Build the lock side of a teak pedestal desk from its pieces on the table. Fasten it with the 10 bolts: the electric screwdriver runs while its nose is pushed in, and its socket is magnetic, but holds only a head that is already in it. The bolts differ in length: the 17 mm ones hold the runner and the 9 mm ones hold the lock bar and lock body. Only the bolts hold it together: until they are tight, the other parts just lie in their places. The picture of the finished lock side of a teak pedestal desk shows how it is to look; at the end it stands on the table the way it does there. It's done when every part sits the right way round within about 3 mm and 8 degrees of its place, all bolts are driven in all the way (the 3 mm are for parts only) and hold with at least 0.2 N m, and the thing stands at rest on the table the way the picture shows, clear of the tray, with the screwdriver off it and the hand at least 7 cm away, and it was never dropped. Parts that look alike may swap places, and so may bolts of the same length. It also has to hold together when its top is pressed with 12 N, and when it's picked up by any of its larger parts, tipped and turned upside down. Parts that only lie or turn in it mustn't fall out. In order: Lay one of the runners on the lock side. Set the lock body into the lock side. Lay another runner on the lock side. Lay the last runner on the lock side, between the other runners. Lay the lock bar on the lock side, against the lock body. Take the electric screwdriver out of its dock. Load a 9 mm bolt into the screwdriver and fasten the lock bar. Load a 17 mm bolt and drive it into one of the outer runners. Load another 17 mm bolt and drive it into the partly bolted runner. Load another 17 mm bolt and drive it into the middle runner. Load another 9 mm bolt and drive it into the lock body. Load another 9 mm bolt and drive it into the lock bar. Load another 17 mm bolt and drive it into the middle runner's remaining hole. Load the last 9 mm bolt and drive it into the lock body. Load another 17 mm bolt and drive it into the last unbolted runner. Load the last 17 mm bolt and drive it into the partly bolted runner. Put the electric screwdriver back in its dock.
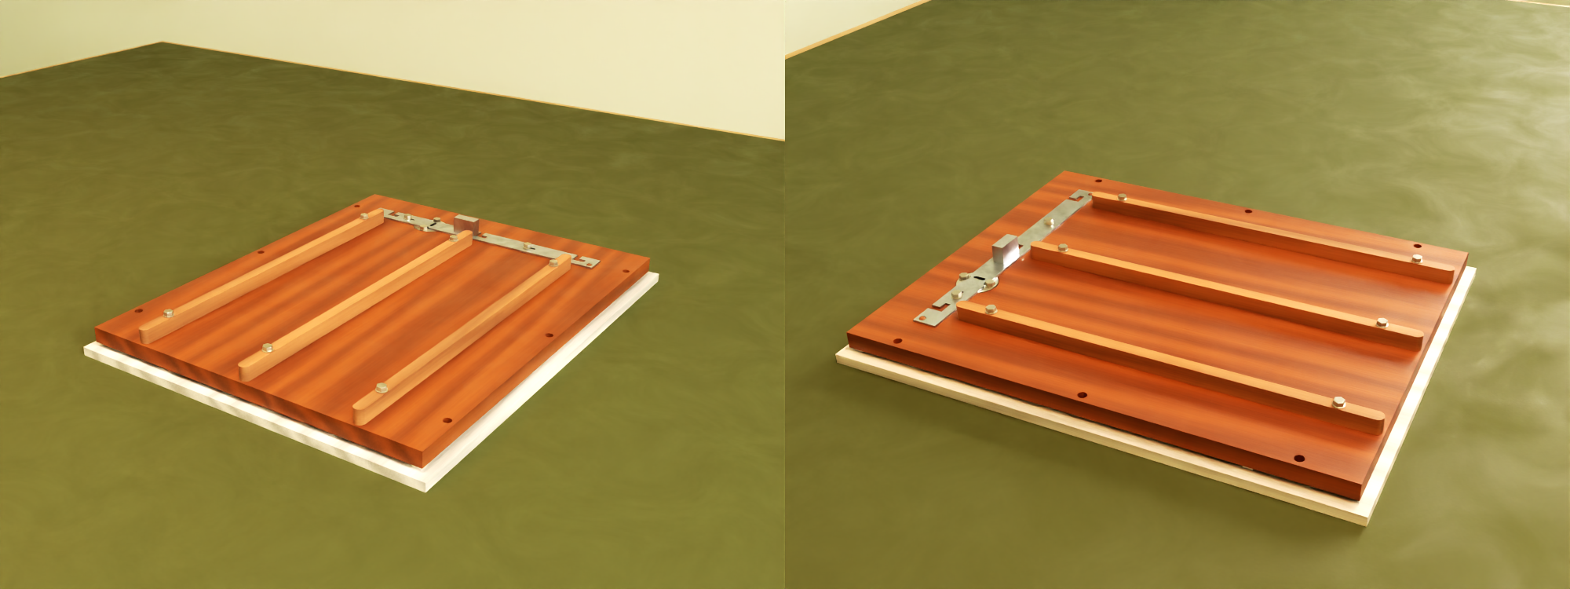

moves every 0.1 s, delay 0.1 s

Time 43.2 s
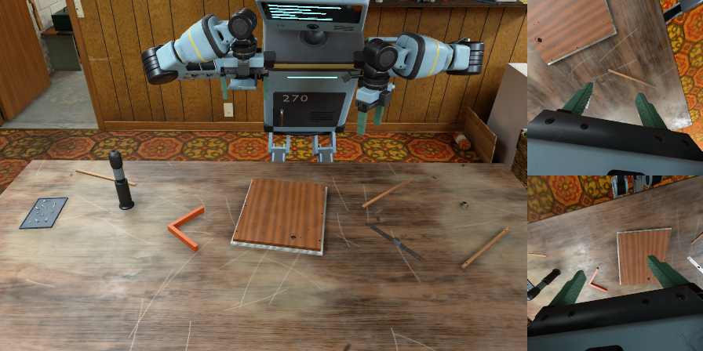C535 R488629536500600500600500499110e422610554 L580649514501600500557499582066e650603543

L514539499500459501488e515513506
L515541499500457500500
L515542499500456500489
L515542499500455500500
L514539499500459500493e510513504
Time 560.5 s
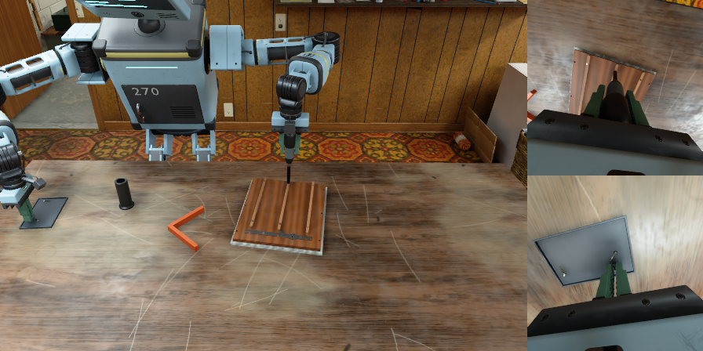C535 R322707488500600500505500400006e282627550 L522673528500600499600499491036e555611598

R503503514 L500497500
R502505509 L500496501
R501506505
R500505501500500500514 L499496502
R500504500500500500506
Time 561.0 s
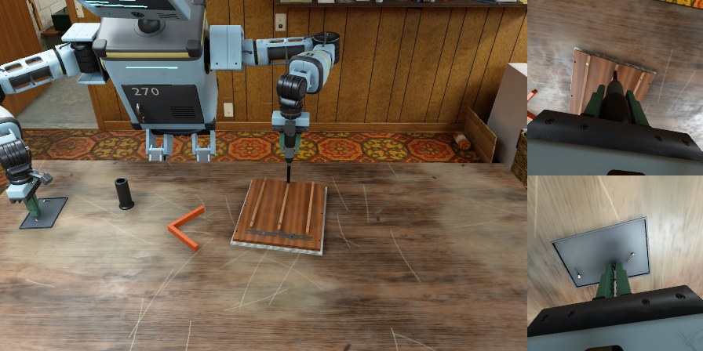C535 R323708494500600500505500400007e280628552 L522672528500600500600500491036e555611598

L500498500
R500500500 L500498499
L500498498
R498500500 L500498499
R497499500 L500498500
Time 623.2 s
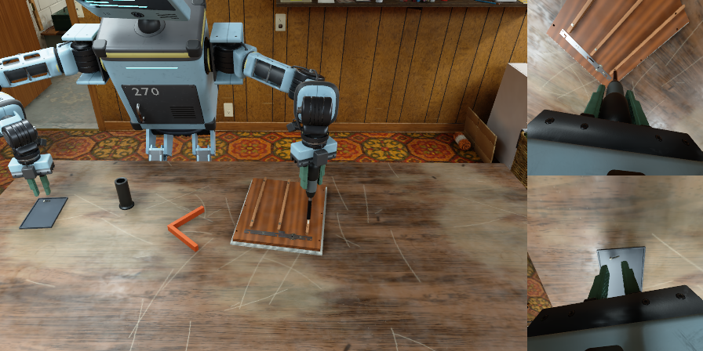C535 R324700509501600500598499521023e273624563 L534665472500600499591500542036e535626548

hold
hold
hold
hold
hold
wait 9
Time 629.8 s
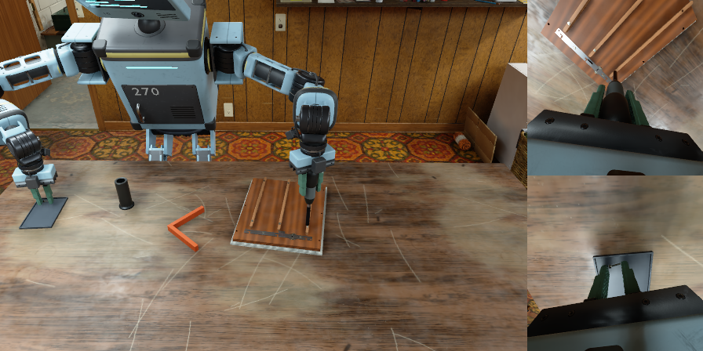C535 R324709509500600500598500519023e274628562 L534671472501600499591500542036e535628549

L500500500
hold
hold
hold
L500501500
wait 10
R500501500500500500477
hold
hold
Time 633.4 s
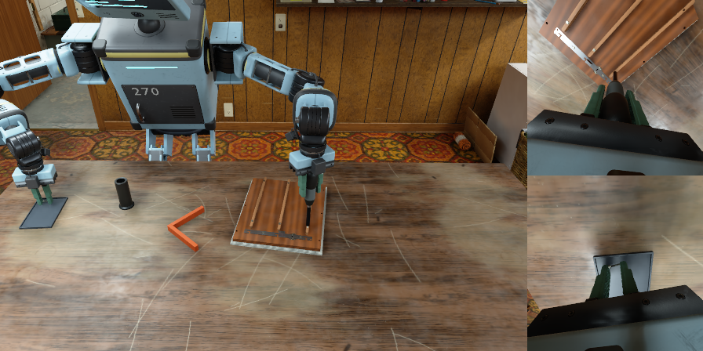C535 R324709509500600500598500519019e274628562 L534672472501600499591500542036e535629549

L501507500
hold
L500507501
hold
L499506500
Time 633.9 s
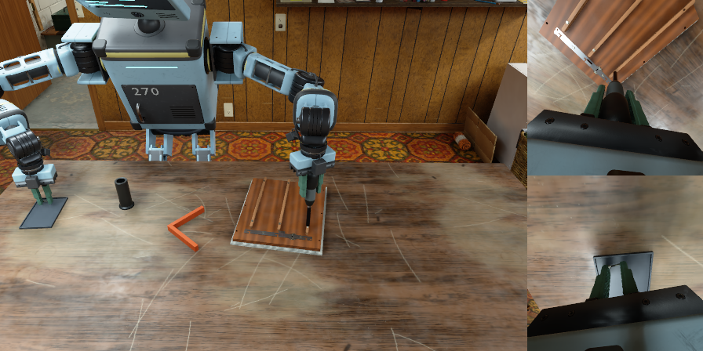C535 R324709509500600500598500519019e274628562 L534672473501600499591500542036e535629549

hold
L500507499
hold
hold
hold
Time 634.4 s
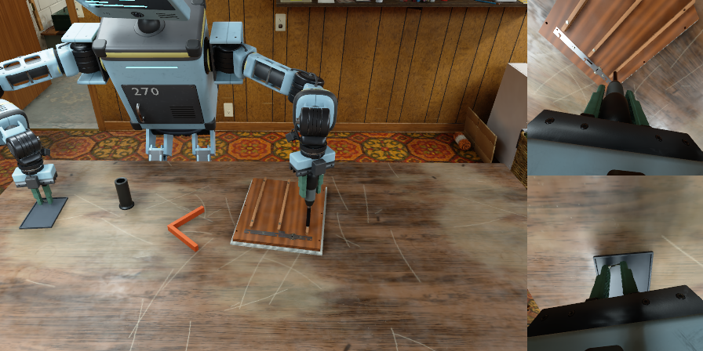C535 R324709509500600500598500519019e274628562 L534673472501600499591500542036e535629549

L500507500
hold
hold
hold
L500507500
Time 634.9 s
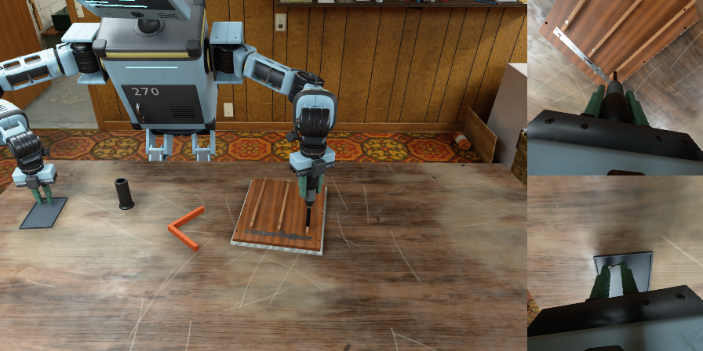C535 R324709509500600500598500519019e274628562 L534673472501600499591500542036e535629549

hold
hold
hold
L500507500
hold
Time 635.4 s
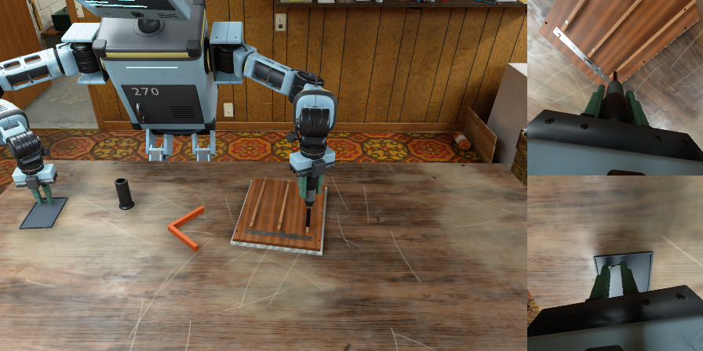C535 R324709509500600500598500519019e274628562 L534673472501600499591500542036e535629549

L500507500
hold
L500507500
hold
L500507500
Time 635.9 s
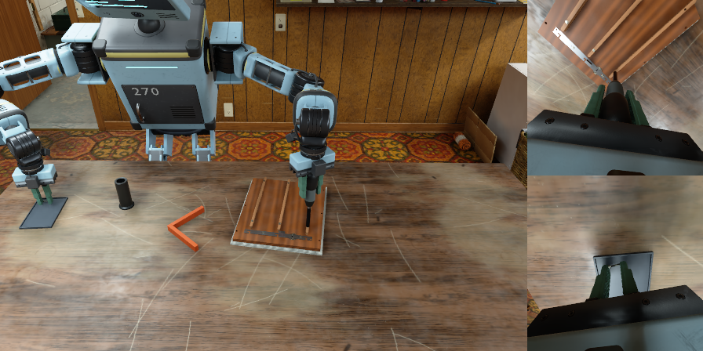C535 R324709509500600500598500519019e274628562 L534673472501600499591500542036e535629549

hold
L500507500
hold
L500507500
hold
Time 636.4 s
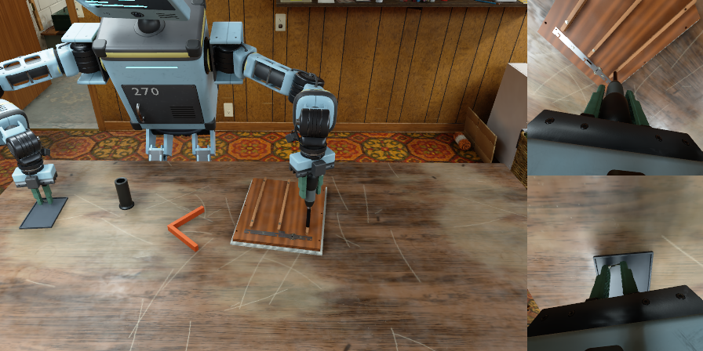C535 R324709509500600500598500519019e274628562 L534673472501600499591500542036e535629549

L500508500
hold
L500507500
hold
hold
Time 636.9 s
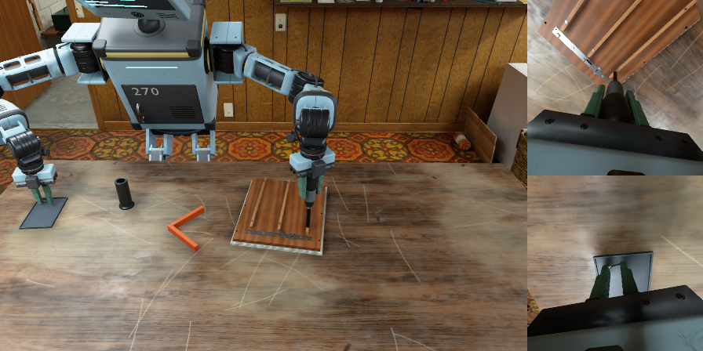C535 R324709509500600500598500519019e274628562 L534674472501600499591500542036e535629549

L500507500
hold
L500507500
hold
L500507500
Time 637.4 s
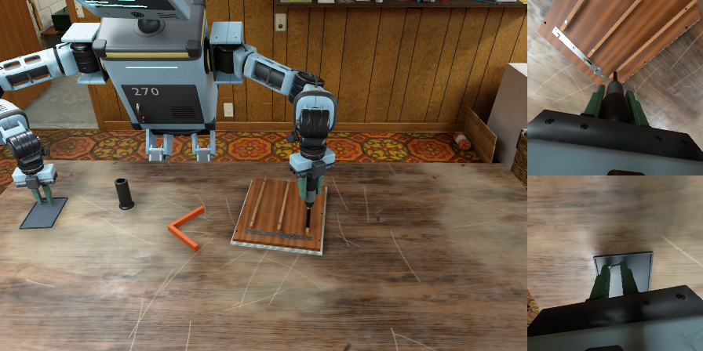C535 R324709509500600500598500519019e274628562 L534674472501600499591500542036e535629549

hold
L500508500
hold
hold
L500507500
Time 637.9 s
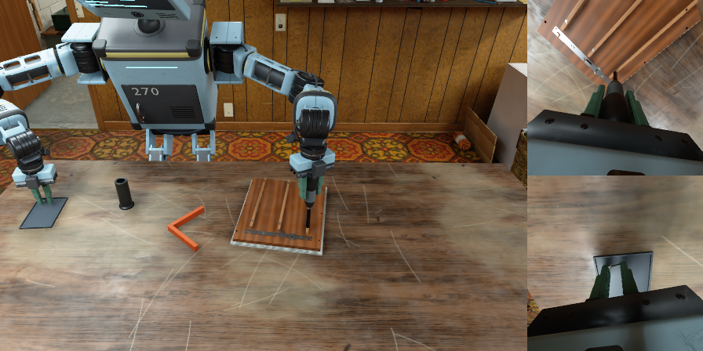C535 R324709509500600500598500519019e274628562 L534674472501600499591500542036e535629549

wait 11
R500500500 L500506500
R500498500e499495500 L500503499
R500495498 L500501499
R501494494 L500500500
R501498494 L500500500
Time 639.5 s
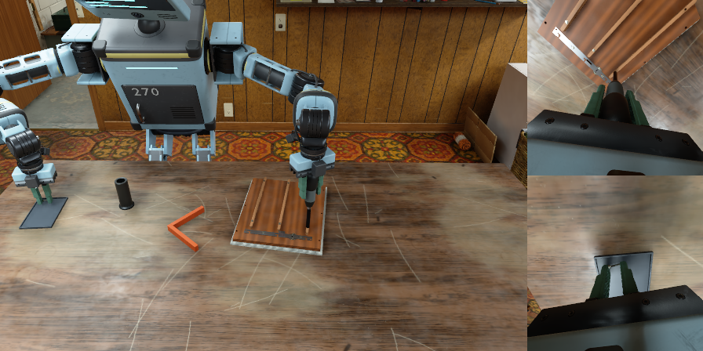C535 R324708509500600500598500519019e274626561 L534673472501600499591500542036e535629549

R500504496 L500500499
R500506498 L501500499
R500504499500500500514 L501500500
R500502500500500500506 L501499501
L500499502
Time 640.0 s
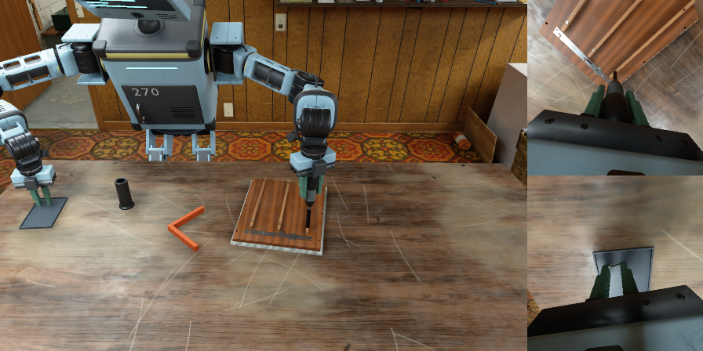C535 R324709507500600500598500519030e274627560 L534673472500600499591500542036e535629549

L499498501
L498498500
R500498500 L499497500
R500493501 L500497499
R500489501 L500496500
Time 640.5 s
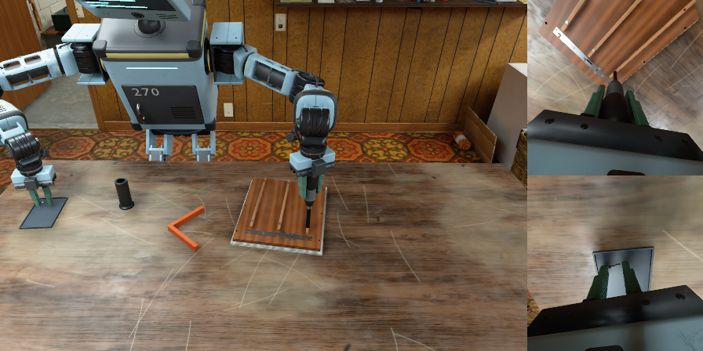C535 R324708507500600500598500519025e274627561 L534673472501600499591500542036e535629549

R499489500 L500495501
R499492500
hold
R500499500
hold
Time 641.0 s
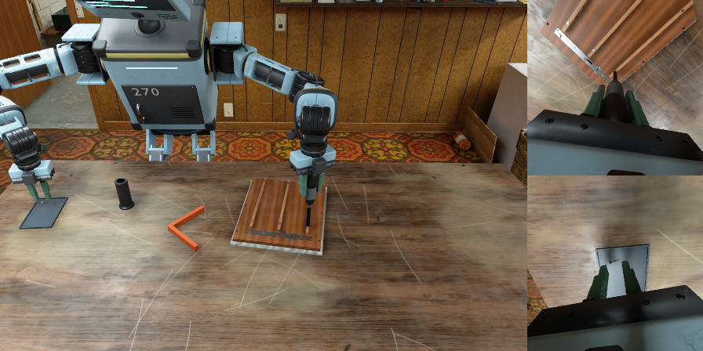C535 R324704507500600500598500519025e274625561 L534672472500600499591500542036e535628549

L500499500
hold
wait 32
R500500500500504500500 L499496500
R500499500500509500503 L499493501
R500499500500515500500 L494489503500501501500
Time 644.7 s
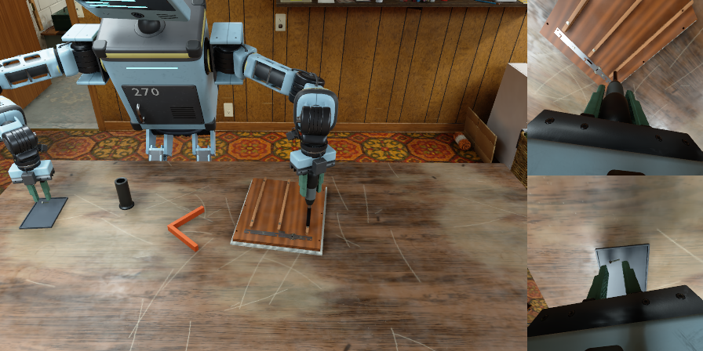C535 R324704507500600500599500515026e274626561 L534671472500600499591500542036e535628549

R500499500500522500495 L489487505500502503500
R500499501500531500500 L481487507500504505500
R500498501500539500497 L473487509500505507500
R500498501500544500500e499498500 L462489514501506510500
R500498501500545500500 L453490517501508512500
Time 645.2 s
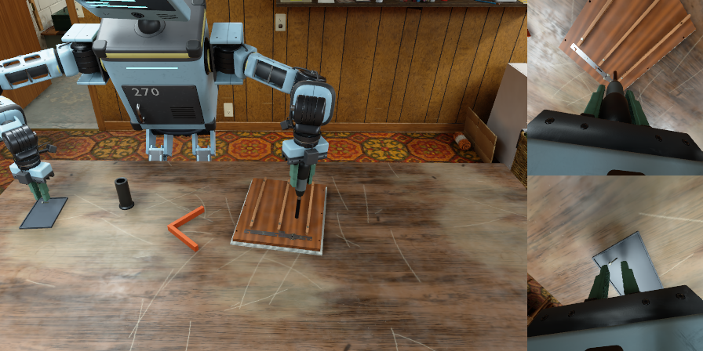C535 R324703507500600500592500460022e273626562 L523665476492600499593508536036e537628551

R501497500499545500500 L448489519500509513500
R501496500500545500500 L448486520500509514500
R500498501500544500500 L451488520500508514500
R500498500500542500497 L454489518499508513500
R500498500500542500500e500498501 L455490518499508513500
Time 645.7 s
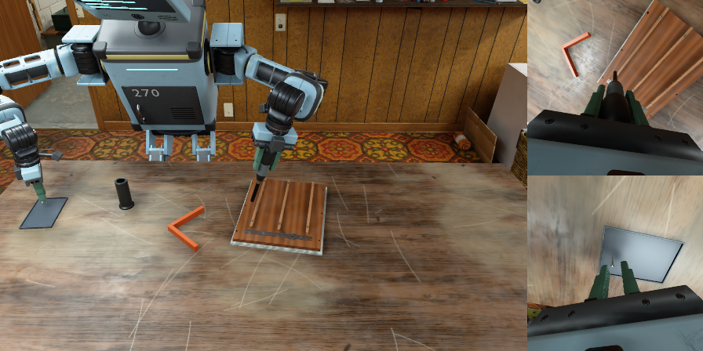C535 R324702508500600500524500403020e273627562 L494658487466594502592533519036e539632554

R500498501500544500500 L455490518499507513500
R500498501500545500500 L454490518498507513500
R500498501500545500500 L451491518497508514500
R500497500500544500500 L450489518497508514500
R500498501500542500497e499498500 L450488518497507514500
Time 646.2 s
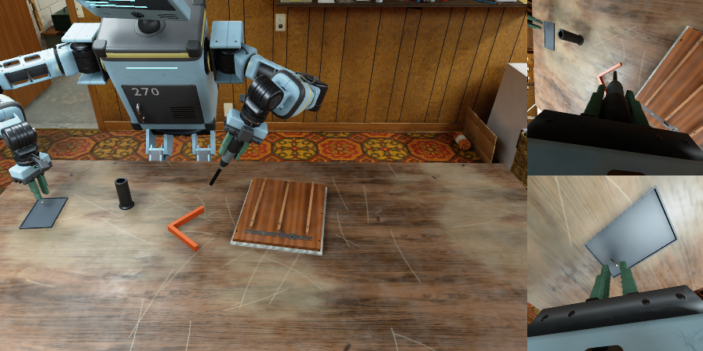C535 R324701508500600500444501417019e273627563 L468653497445583505584555505036e538635554

R500497501500542500500 L454490517497506513500
R500496501500544500496 L460493515497506512500
R501497500500546500500 L466496512497505510500
R500498500500545500500 L473500509498503507500
R500497500500543500500e500498500 L482501505499501504500
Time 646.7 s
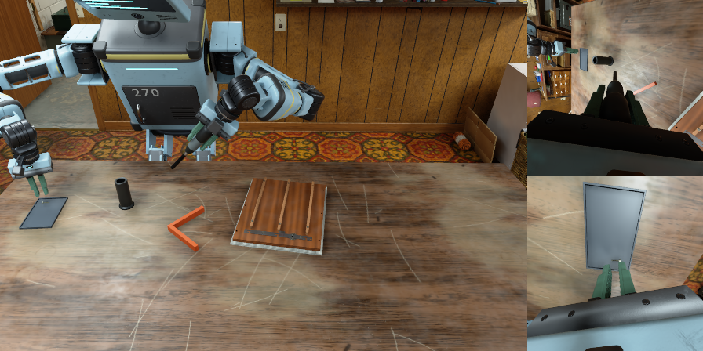C535 R324699508501600500402501478014e273627563 L449651504432573507572569494036e534642552

R500498501500542500500 L490502502
R501498501500542500500 L495501501
R501498501500544500497
R500498501500545500507 L500499500
R500498501500545500500e500499500
